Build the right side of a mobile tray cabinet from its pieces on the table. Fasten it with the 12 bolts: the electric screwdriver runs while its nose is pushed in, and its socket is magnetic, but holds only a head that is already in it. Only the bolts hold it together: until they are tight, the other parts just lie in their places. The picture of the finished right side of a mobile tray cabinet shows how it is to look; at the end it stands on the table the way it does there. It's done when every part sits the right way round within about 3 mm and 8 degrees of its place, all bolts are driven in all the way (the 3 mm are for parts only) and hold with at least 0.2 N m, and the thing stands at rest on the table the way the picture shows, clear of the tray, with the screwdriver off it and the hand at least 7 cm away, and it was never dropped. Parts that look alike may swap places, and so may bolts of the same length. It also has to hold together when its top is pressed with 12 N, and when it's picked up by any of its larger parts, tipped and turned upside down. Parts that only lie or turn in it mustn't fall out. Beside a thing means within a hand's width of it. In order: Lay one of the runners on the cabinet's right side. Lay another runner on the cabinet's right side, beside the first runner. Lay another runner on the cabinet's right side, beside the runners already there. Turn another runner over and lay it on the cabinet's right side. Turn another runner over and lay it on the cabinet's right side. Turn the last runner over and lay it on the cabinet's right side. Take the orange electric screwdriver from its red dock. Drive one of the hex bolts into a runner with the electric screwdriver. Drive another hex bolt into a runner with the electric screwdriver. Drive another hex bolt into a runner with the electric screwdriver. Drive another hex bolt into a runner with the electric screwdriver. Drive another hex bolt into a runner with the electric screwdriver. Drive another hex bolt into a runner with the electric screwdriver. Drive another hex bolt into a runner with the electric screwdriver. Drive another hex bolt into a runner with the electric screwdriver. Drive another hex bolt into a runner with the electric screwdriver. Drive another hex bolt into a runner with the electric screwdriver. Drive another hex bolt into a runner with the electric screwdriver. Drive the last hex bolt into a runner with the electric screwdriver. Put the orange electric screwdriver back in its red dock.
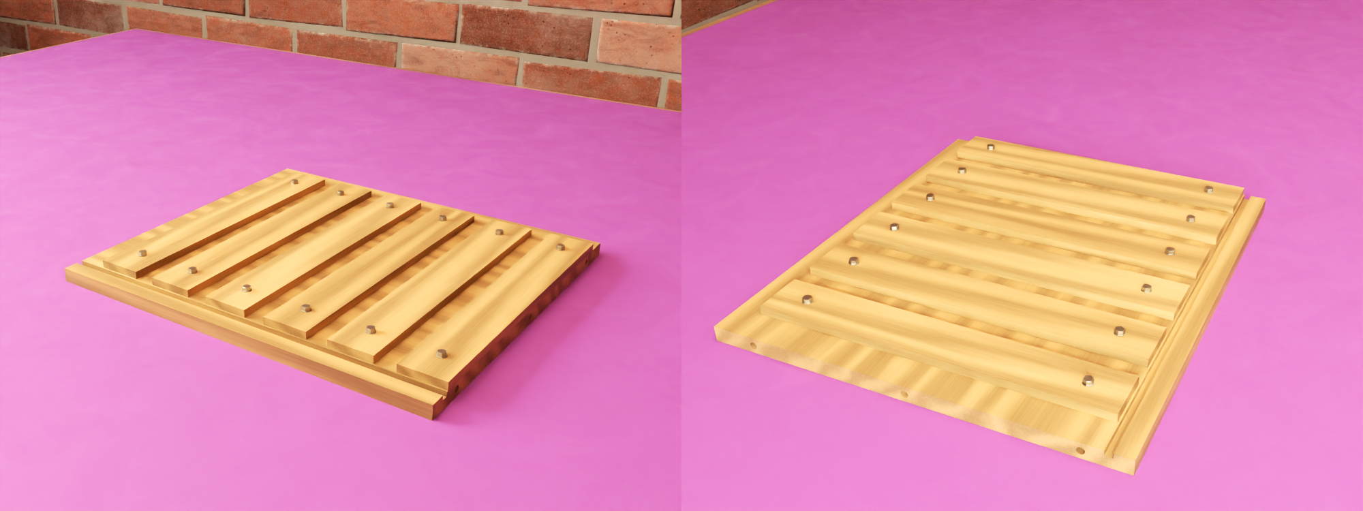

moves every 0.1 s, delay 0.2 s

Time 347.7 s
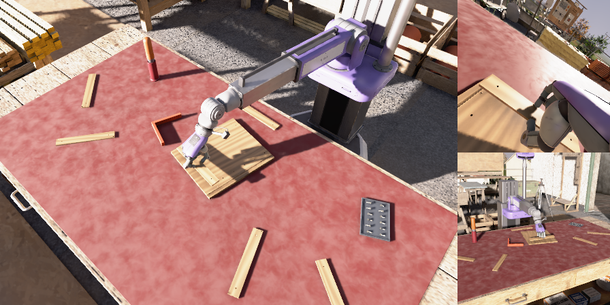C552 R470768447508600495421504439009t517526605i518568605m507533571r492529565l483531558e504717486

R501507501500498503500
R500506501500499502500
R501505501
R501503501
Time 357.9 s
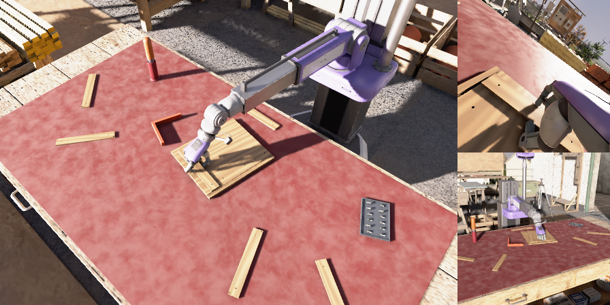C552 R470773447504600496422500437015t518523605i517572605m507533576r492530569l482530561e506723486

Rl500501504
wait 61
R501498501
R501497501
R501496501
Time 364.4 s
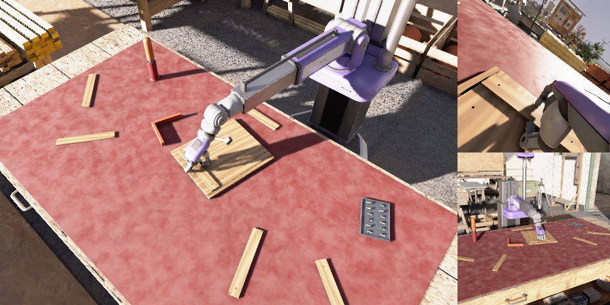C552 R470773447504600496422500437016t517523605i517572605m507535583r492531575l482531567e506723486

R500494501
R500491501m499500502r500500501l500501502
R500486501m499501503r500501502
R501484501t500500499l500501502
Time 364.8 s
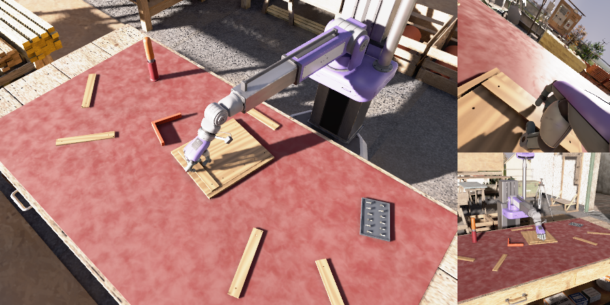C552 R470772447504600496422500437016t517523605i517572605m507535583r492531575l482531567e506722486

R501485501m500501502l500501502
R500488501r500500501
hold
R500497501l500500501
